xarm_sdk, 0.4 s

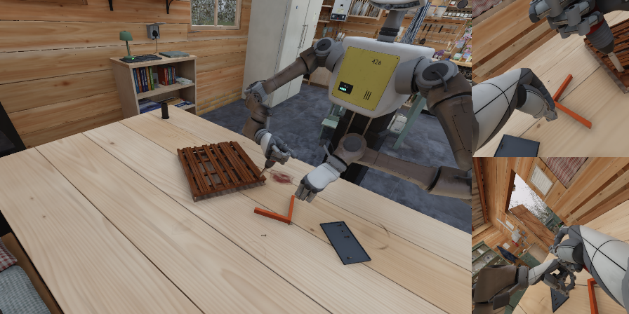R 580 122 221, -48 87 -9, 87 49 11, 0, tips 25 82 120, 25 84 101, 6 44 76, -12 37 70. L 579 186 84, 6 -14 -99, -99 -9 -5, 0, tips 19 -46 123, 20 -57 123, 7 -47 74, -11 -45 66. Base. Camera 1104 475 605, -50 -65 -57, -83 55 9
right.set_servo_cartesian([580.2, 122.2, 221.2, 128.2, -81.8, 171.0])
right.set_gripper_position(0)
right.move_thumb(25.0, 82.1, 120.4)
right.move_index(25.0, 84.0, 100.5)
right.move_middle(5.7, 44.3, 76.4)
right.move_ring(-11.9, 37.1, 70.3)
left.set_servo_cartesian([579.0, 186.1, 84.4, -177.2, -8.4, -85.1])
left.set_gripper_position(0)
left.move_thumb(18.9, -46.2, 122.5)
left.move_index(19.6, -56.5, 123.2)
left.move_middle(6.8, -47.2, 74.3)
left.move_ring(-10.7, -44.6, 66.3)
base.move(0.0, 0.0, 0.0)

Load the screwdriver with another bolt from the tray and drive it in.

right.set_servo_cartesian([579.7, 120.9, 219.7, 130.3, -81.6, 168.9])
right.set_gripper_position(4)
right.move_thumb(28.2, 96.1, 108.9)
right.move_index(24.8, 78.2, 98.9)
right.move_middle(5.6, 45.7, 73.0)
right.move_ring(-12.5, 39.8, 66.7)
left.set_servo_cartesian([578.9, 186.1, 84.4, -177.2, -8.4, -85.1])
left.move_thumb(19.7, -48.3, 121.7)
left.move_index(19.8, -54.5, 122.2)
left.move_middle(6.7, -47.4, 74.6)
left.move_ring(-10.6, -44.6, 66.4)
